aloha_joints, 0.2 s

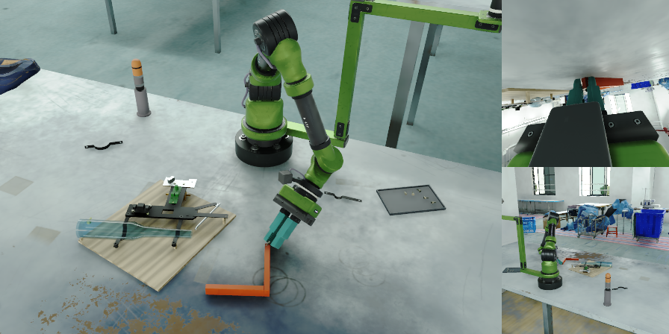R joints -24 39 29 130 -121 75 -43, 351 172 22, 70 -30 -65, 39 92 0, 12. Camera 1054 430 787, -73 -33 -60, -41 91 0
[-0.414, 0.685, 0.508, 2.263, -2.104, 1.306, -0.757, 0.13]

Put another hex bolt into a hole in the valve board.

[-0.512, 0.740, 0.444, 2.257, -2.188, 1.430, -0.707, 0.13]
